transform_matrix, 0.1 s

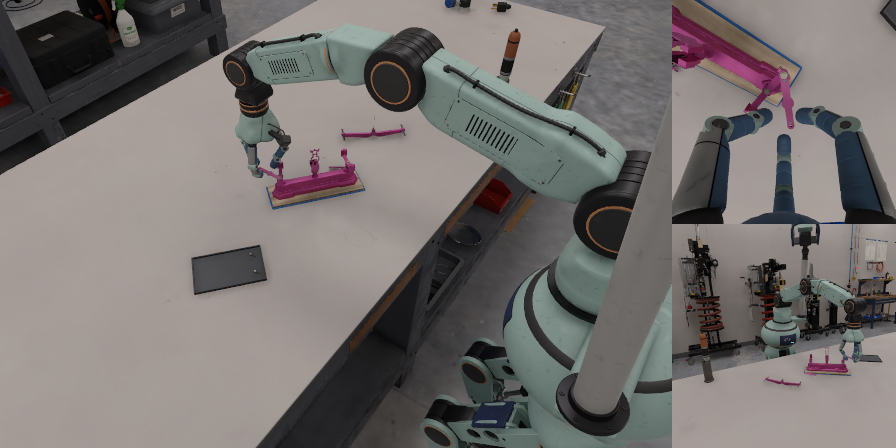R 668 41 87, 0 0 -100, 59 81 0, 32, tips 0 -24 146, 21 12 146, -20 12 146. Base. Camera -14 649 836, 42 -54 -73, -79 -61 -1
matrix: -0.809 0.588 0.000 0.668 0.588 0.809 -0.002 0.041 -0.001 -0.002 -1.000 0.087; gripper: 0.032; thumb: 0.000 -0.024 0.146; index: 0.021 0.012 0.146; middle: -0.020 0.012 0.146
base: 0.000 0.000 0.000

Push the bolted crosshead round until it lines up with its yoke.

matrix: -0.798 0.602 0.000 0.667 0.602 0.798 -0.002 0.041 -0.001 -0.002 -1.000 0.087; thumb: 0.000 -0.024 0.147; middle: -0.021 0.012 0.146
